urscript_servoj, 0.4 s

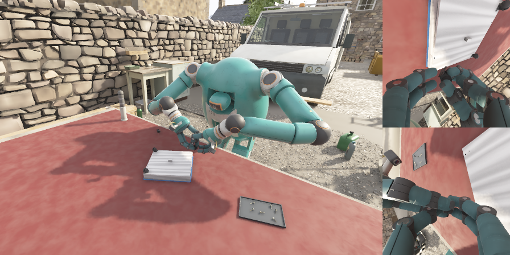R joints 61 37 -35 113 76 -72 141, 434 43 866, 0 73 -69, 26 -66 -70, 7, tips 0 -12 145, 12 10 146, -12 15 147. L joints 62 62 -43 117 -83 57 -1, 434 55 865, 0 -73 -69, 57 -57 59, 30, tips 0 25 146, 12 -23 147, -12 -23 147. Torso joints 419. Base. Camera 1048 486 1312, -72 -55 -43, -61 79 2
servoj([1.0645, 0.6487, -0.6147, 1.9708, 1.3256, -1.2496, 2.4581]) # right
rq_move(240) # right
set_thumb([0.000, -0.012, 0.145]) # right
set_index([0.012, 0.010, 0.146]) # right
set_middle([-0.012, 0.015, 0.147]) # right
servoj([1.0817, 1.0806, -0.7433, 2.0334, -1.4554, 0.9870, -0.0127]) # left
rq_move(193) # left
set_thumb([0.000, 0.025, 0.146]) # left
set_index([0.012, -0.023, 0.147]) # left
set_middle([-0.012, -0.023, 0.147]) # left
set_torso([0.419])
set_base([0.000, 0.000, 0.0000])

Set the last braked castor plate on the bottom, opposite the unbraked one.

rq_move(255) # right
set_thumb([0.000, -0.006, 0.142]) # right
set_index([0.012, 0.008, 0.145]) # right
set_middle([-0.012, 0.007, 0.144]) # right
servoj([1.0685, 1.1562, -0.6806, 2.0534, -1.3657, 1.0165, -0.0506]) # left
rq_move(195) # left
set_thumb([0.000, 0.024, 0.145]) # left
